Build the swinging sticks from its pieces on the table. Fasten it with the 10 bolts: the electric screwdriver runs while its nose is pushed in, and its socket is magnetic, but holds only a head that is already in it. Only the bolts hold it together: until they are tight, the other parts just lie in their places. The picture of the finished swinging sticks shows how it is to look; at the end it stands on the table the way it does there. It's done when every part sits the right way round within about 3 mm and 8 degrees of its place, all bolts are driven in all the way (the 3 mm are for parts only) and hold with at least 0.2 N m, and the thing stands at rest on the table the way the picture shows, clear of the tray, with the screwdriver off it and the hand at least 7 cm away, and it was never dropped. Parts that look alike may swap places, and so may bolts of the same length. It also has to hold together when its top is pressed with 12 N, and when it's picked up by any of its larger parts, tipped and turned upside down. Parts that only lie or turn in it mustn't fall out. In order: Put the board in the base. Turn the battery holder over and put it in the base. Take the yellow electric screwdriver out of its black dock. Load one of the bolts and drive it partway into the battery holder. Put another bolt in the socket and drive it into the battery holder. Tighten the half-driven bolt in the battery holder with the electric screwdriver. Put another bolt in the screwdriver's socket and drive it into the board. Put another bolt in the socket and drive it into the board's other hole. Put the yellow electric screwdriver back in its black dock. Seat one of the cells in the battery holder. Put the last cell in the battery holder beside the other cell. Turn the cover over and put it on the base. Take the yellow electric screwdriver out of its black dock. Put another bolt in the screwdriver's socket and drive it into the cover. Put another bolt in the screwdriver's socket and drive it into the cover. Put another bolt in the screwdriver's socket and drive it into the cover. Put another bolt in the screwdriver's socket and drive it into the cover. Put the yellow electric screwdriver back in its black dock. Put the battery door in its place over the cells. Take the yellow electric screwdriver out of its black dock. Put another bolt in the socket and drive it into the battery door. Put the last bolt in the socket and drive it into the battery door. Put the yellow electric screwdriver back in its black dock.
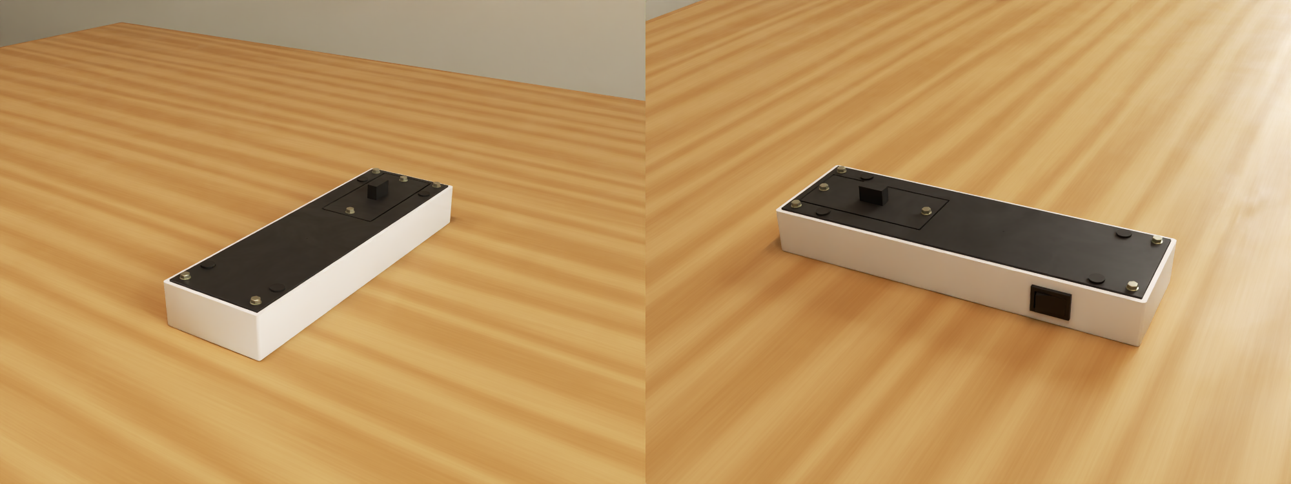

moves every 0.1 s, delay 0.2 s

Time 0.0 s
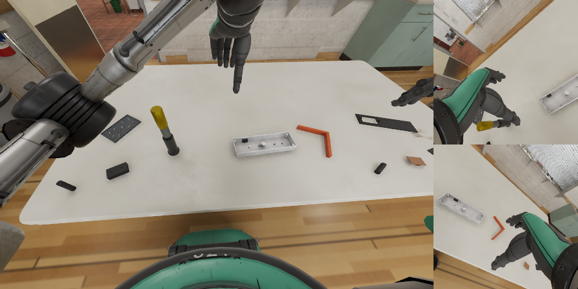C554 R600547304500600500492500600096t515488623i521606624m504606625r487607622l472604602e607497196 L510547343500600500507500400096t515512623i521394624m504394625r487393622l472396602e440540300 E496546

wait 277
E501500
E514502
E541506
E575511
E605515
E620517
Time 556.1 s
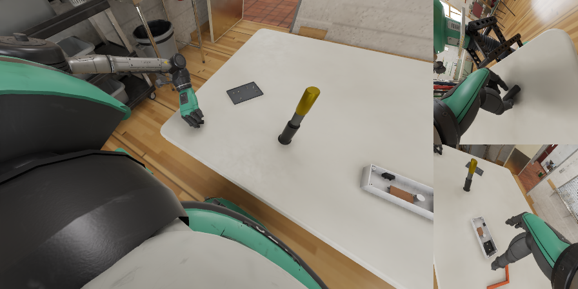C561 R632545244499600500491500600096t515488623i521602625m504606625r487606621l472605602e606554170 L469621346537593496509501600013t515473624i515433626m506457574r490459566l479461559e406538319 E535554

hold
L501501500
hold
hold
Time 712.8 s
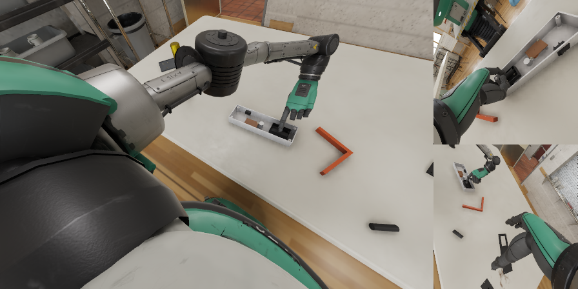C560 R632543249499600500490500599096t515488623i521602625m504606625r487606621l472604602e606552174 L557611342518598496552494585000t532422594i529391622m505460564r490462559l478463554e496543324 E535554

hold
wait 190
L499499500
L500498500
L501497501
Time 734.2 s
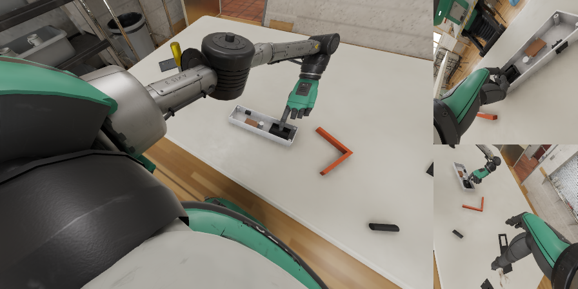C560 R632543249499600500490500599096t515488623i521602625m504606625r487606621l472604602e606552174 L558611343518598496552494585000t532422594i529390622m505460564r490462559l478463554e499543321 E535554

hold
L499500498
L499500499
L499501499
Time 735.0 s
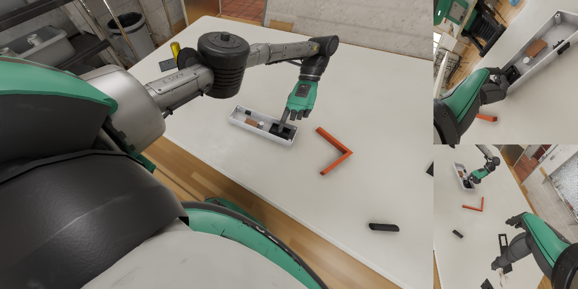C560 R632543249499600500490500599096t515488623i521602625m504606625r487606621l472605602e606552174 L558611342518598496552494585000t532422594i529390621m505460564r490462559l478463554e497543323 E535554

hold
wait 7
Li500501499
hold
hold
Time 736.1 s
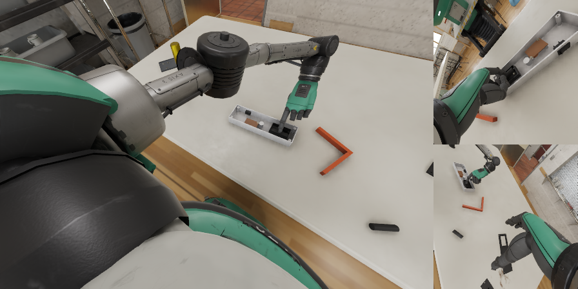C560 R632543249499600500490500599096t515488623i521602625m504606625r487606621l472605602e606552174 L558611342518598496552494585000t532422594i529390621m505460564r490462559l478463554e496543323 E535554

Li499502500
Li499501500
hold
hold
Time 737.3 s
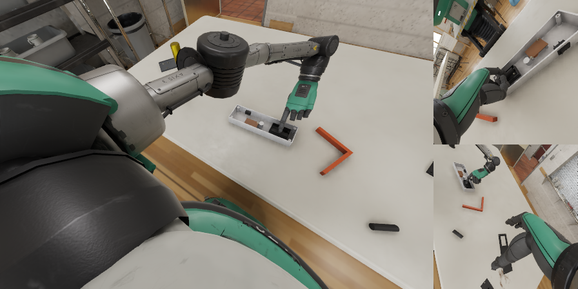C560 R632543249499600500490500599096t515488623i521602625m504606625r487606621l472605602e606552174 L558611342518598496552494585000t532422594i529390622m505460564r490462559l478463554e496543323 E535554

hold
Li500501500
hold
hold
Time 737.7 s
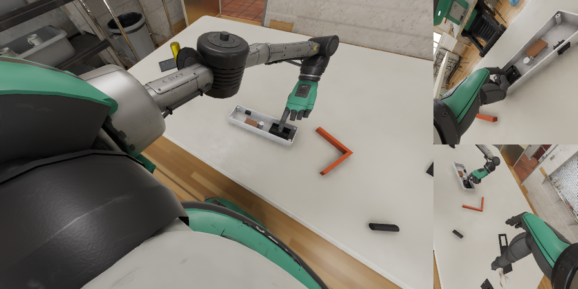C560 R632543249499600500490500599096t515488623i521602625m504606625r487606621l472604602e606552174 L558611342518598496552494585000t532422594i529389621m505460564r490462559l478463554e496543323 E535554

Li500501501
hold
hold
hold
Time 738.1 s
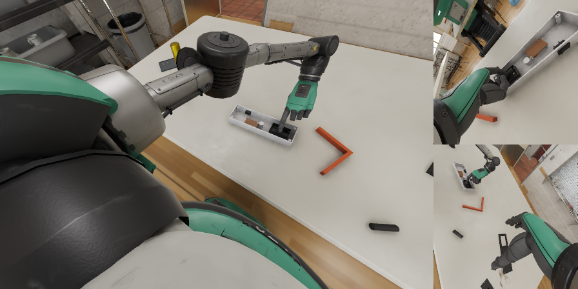C560 R632543249499600500490500599096t515488623i521602625m504606625r487606621l472604602e606552174 L558611342518598496552494585000t532422594i529390621m505460564r490462559l478463554e496543323 E535554

hold
hold
hold
hold
hold
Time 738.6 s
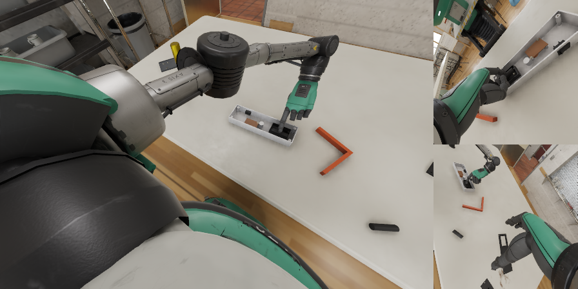C560 R632543249499600500490500599096t515488623i521602625m504606625r487606621l472604602e606552174 L558611342518598496552494585000t532422594i529390622m505460564r490462559l478463554e496543323 E535554

Li500500499
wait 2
Li500501500
Li500502501
hold
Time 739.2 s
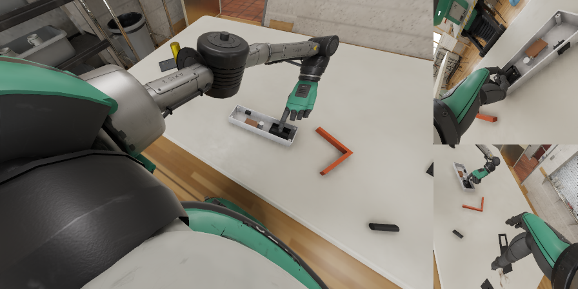C560 R632543249499600500490500599096t515488623i521602625m504606625r487606621l472604602e606552174 L558611342518598496552494585000t532422594i529390621m505460564r490462559l478463554e496543323 E535554

Li500502501
Li500501501
hold
Li500499500
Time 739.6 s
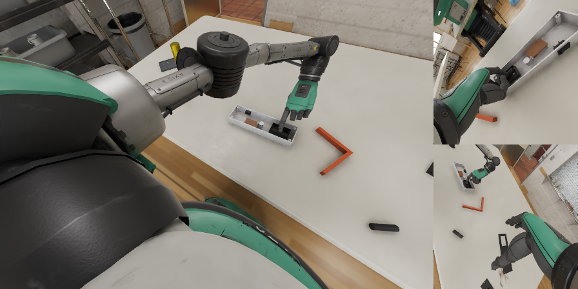C560 R632543249499600500490500599096t515488623i521602625m504606625r487606621l472605602e606552174 L558611342518598496552494585000t532422594i529391621m505460564r490462559l478463554e496543323 E535554

hold
hold
hold
hold
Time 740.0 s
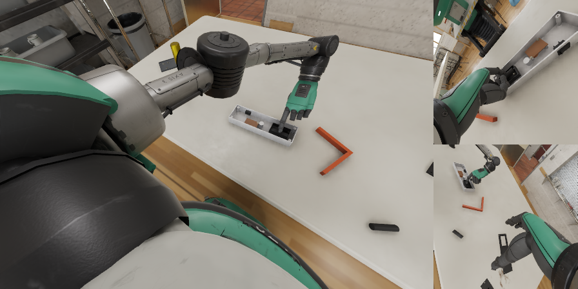C560 R632543249499600500490500599096t515488623i521602625m504606625r487606621l472604602e606552174 L558611342518598496552494585000t532422594i529390622m505460564r490462559l478463554e496543323 E535554

hold
hold
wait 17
Li501501500
hold
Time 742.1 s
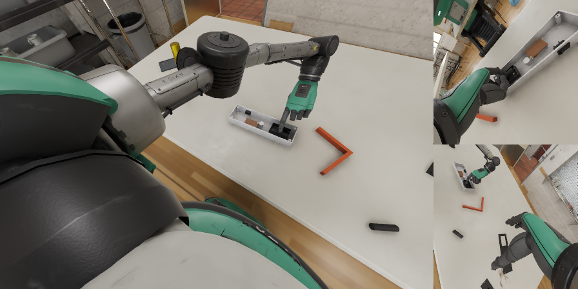C560 R632543249499600500490500599096t515488623i521602625m504606625r487606621l472605602e606552174 L558611342518598496552494585000t532422594i529390621m505460564r490462559l478463554e496543323 E535554

hold
hold
hold
hold
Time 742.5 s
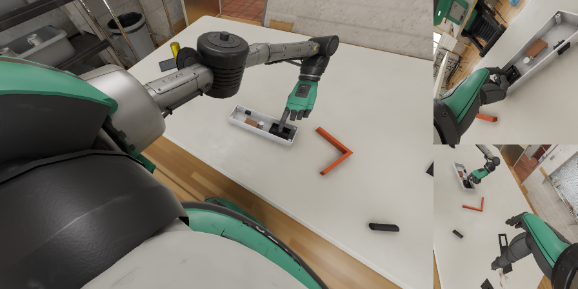C560 R632543249499600500490500599096t515488623i521602625m504606625r487606621l472604602e606552174 L558611342518598496552494585000t532422594i529391621m505460564r490462559l478463554e496543323 E535554

hold
Li499500500
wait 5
Li501500500
hold
hold
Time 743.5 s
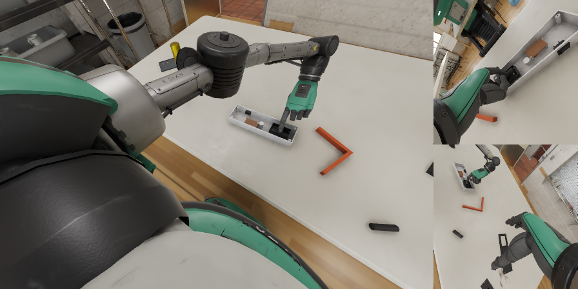C560 R632543249499600500490500599096t515488623i521602625m504606625r487606621l472605602e606552174 L558611342518598496552494585000t532422594i528390621m505460564r490462559l478463554e496543323 E535554

hold
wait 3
Li500501501
hold
L499501499
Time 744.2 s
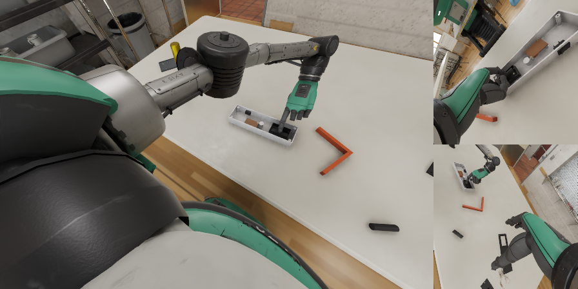C560 R632543249499600500490500599096t515488623i521602625m504606625r487606621l472604602e606552174 L558611342518598496552494585000t532422594i529390621m505460564r490462559l478463554e496543323 E535554

hold
L499500499i499500500
Li500499500
Li500499500
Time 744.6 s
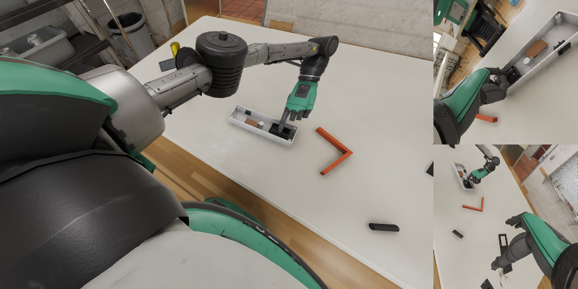C560 R632543249499600500490500599096t515488623i521602625m504606625r487606621l472604602e606552174 L557611341518598496552494585000t532422594i529390622m505460564r490462559l478463554e496543323 E535554

L500501499i501499499
Li500501500
Li500500499
L500500500i500499499
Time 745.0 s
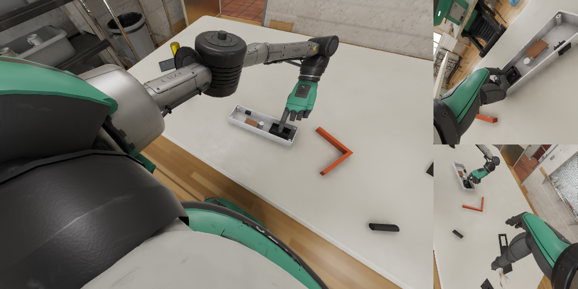C560 R632543249499600500490500599096t515488623i521602625m504606625r487606621l472604602e606552174 L557611341518598496552494585000t532422594i529391622m505460564r490462559l478463554e495543324 E535554

hold
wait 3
Li500500501e497506500
Li500501501
Li501500500
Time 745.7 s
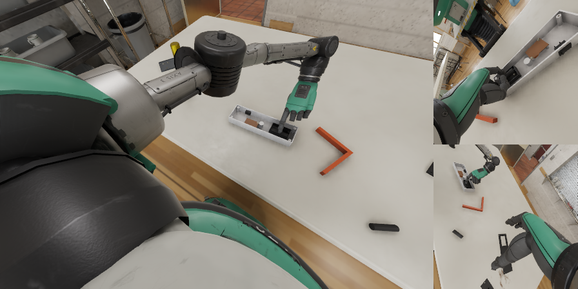C560 R632543249499600500490500599096t515488623i521602625m504606625r487606621l472604602e606552174 L557611341518598496552494585000t532422594i529390621m505460564r490462559l478463554e495543324 E535554

hold
hold
hold
hold
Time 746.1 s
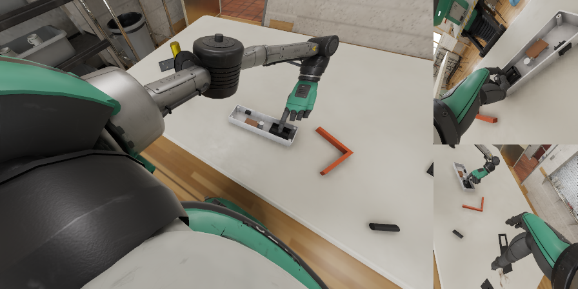C560 R632543249499600500490500599096t515488623i521602625m504606625r487606621l472605602e606552174 L557611341518598496552494585000t532422594i529390621m505460564r490462559l478463554e495544324 E535554

Li500501501
hold
hold
hold
Li499500500
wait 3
Li501500500
hold
hold
Li500500499
hold
hold
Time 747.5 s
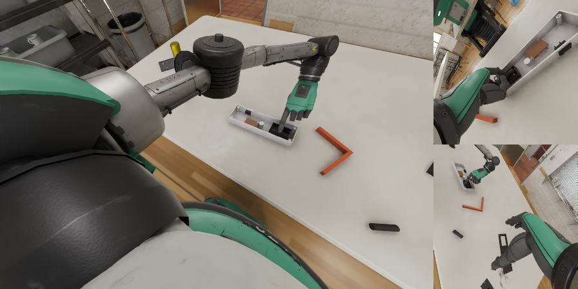C560 R632543249499600500490500599096t515488623i521602625m504606625r487606621l472604602e606552174 L557611341518598496552494585000t532422594i529390621m505460564r490462559l478463554e495544324 E535554

Li500501500
Li500502501
hold
Li500502501
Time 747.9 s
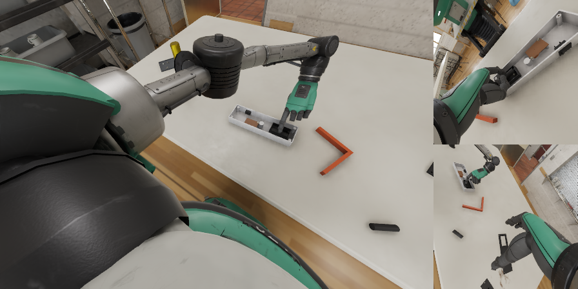C560 R632543249499600500490500599096t515488623i521602625m504606625r487606621l472605602e606552174 L557611341518598496552494585000t532422594i529390621m505460564r490462559l478463554e495544324 E535554

Li500501501
hold
hold
Li500501500
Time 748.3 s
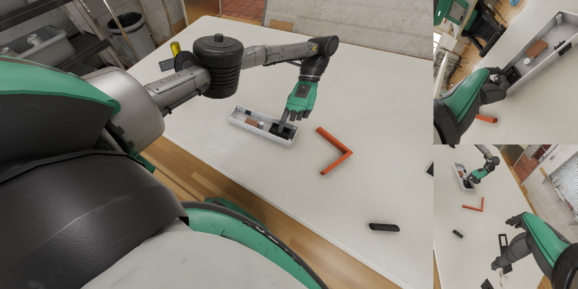C560 R632543249499600500490500599096t515488623i521602625m504606625r487606621l472605602e606552174 L557611341518598496552494585000t532422594i529391621m505460564r490462559l478463554e495544324 E535554

Li501500500
Li500499500
hold
Li500501500
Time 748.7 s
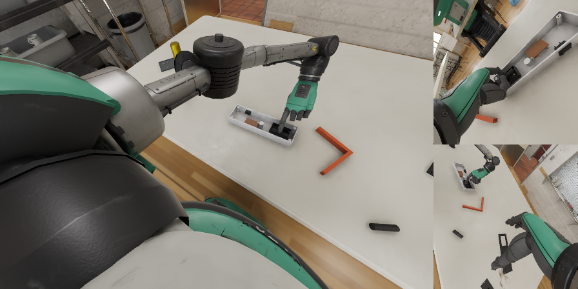C560 R632543249499600500490500599096t515488623i521602625m504606625r487606621l472604602e606552174 L557611341518598496552494585000t532422594i529391621m505460564r490462559l478463554e495544324 E535554

Li500501500
hold
hold
hold
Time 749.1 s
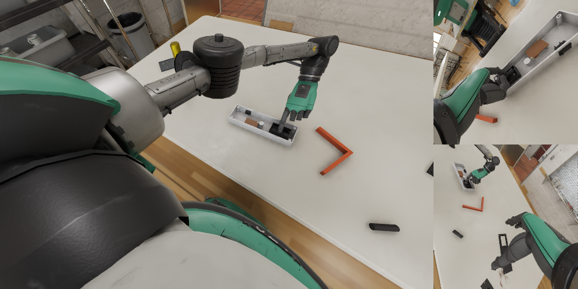C560 R632543249499600500490500599096t515488623i521602625m504606625r487606621l472605602e606552174 L557611341518598496552494585000t532422594i529390621m505460564r490462559l478463554e495544324 E535554

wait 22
Li500501501
hold
hold
Li500501500
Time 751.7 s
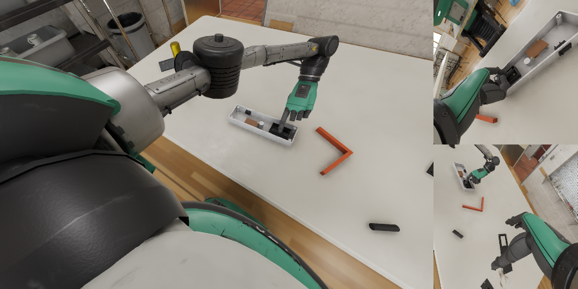C560 R632543249499600500490500599096t515488623i521602625m504606625r487606621l472604602e606552174 L557611341518598496552494585000t532422594i529390621m505460564r490462559l478463554e495544324 E535554

Li500500499
hold
Li500501500
hold
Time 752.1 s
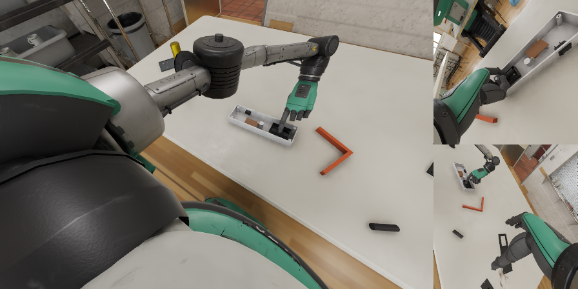C560 R632543249499600500490500599096t515488623i521602625m504606625r487606621l472604602e606552174 L557611341518598496552494585000t532422594i529390621m505460564r490462559l478463554e495544324 E535554

hold
hold
Li500501501
hold
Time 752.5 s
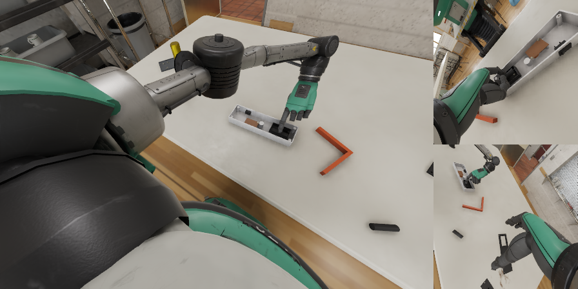C560 R632543249499600500490500599096t515488623i521602625m504606625r487606621l472605602e606552174 L557611341518598496552494585000t532422594i529390621m505460564r490462559l478463554e495544324 E535554

hold
hold
hold
hold
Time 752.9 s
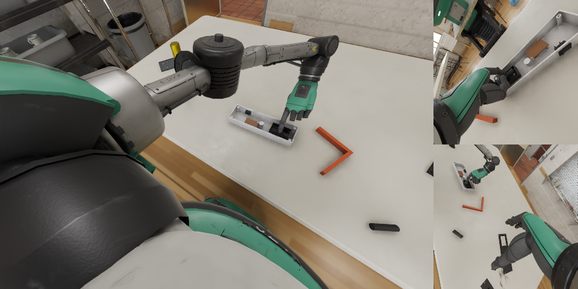C560 R632543249499600500490500599096t515488623i521602625m504606625r487606621l472605602e606552174 L557611341518598496552494585000t532422594i529390622m505460564r490462559l478463554e495544324 E535554

hold
hold
hold
Li501500500
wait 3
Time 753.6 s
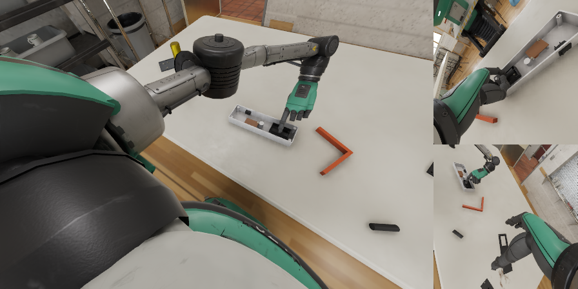C560 R632543249499600500490500599096t515488623i521602625m504606625r487606621l472604602e606552174 L557611341518598496552494585000t532422594i529390622m505460564r490462559l478463554e495544324 E535554

Li500501500
hold
hold
hold
hold
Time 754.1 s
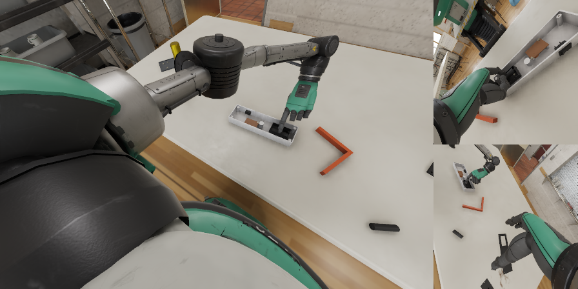C560 R632543249499600500490500599096t515488623i521602625m504606625r487606621l472604602e606552174 L557611341518598496552494585000t532422594i529390621m505460564r490462559l478463554e495544324 E535554

Li499500500
hold
hold
hold
hold
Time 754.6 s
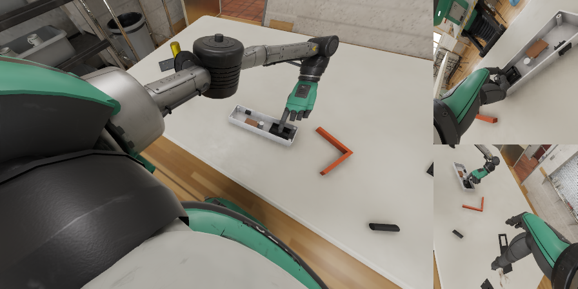C560 R632543249499600500490500599096t515488623i521602625m504606625r487606621l472604602e606552174 L557611341518598496552494585000t532422594i528390621m505460564r490462559l478463554e495544324 E535554

Li500501500
hold
Li501501500
hold
Li500501501
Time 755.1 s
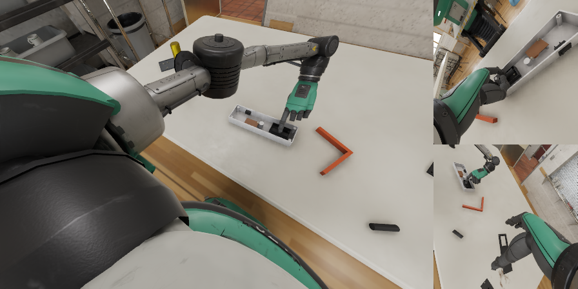C560 R632543249499600500490500599096t515488623i521602625m504606625r487606621l472604602e606552174 L557611341518598496552494585000t532422594i528390621m505460564r490462559l478463554e495544324 E535554

hold
hold
hold
hold
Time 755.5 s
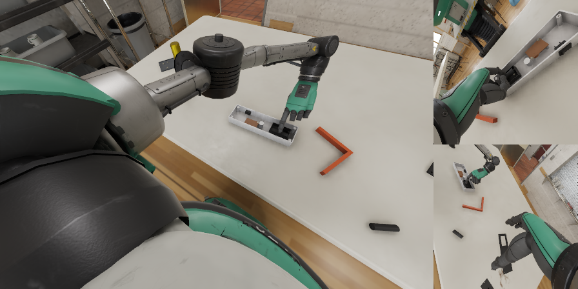C560 R632543249499600500490500599096t515488623i521602625m504606625r487606621l472604602e606552174 L557611341518598496552494585000t532422594i529390621m505460564r490462559l478463554e495544324 E535554

hold
hold
Li501500500
hold
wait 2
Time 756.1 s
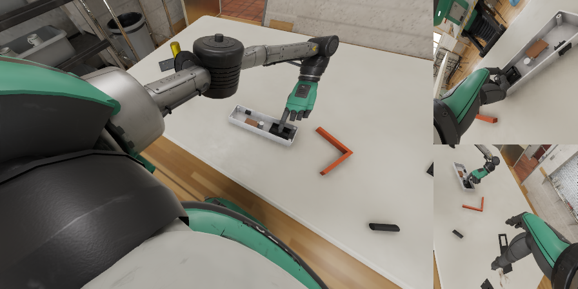C560 R632543249499600500490500599096t515488623i521602625m504606625r487606621l472604602e606552174 L557611341518598496552494585000t532422594i529390622m505460564r490462559l478463554e495544324 E535554

hold
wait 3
Li500501500
hold
hold
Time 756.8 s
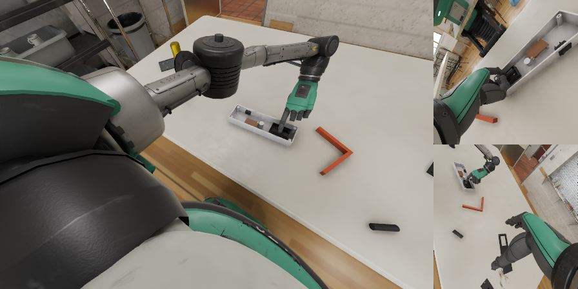C560 R632543249499600500490500599096t515488623i521602625m504606625r487606621l472605602e606552174 L557611341518598496552494585000t532422594i529390621m505460564r490462559l478463554e495544324 E535554

hold
Li499500500
hold
hold
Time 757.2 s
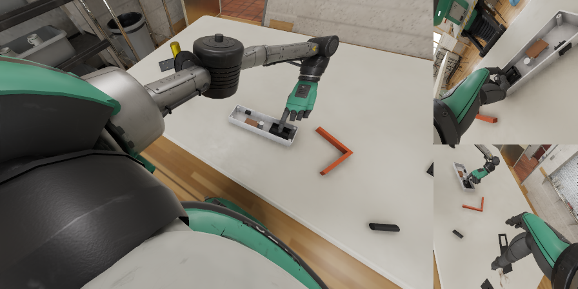C560 R632543249499600500490500599096t515488623i521602625m504606625r487606621l472605602e606552174 L557611341518598496552494585000t532422594i529390621m505460564r490462559l478463554e495544324 E535554

hold
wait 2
Li501500500
hold
hold
